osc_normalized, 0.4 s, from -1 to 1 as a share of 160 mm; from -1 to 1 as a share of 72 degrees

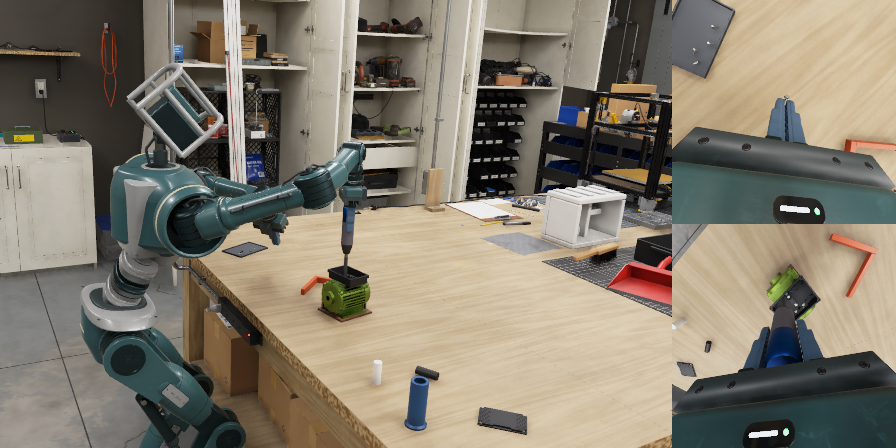R 506 -194 273, 1 0 -100, 35 94 0, 35. L 480 231 101, 41 32 -85, 62 -79 0, 2. Base. Camera -424 -1723 795, 48 83 -28, 87 -49 6

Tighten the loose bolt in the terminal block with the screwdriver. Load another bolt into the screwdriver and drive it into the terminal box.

[-0.001, 0.001, -0.007, 0.000, 0.000, 0.000, 1.00, 0.097, -0.399, 0.068, 0.045, -0.129, -0.439, 1.00, 0.000, 0.000, 0.000]
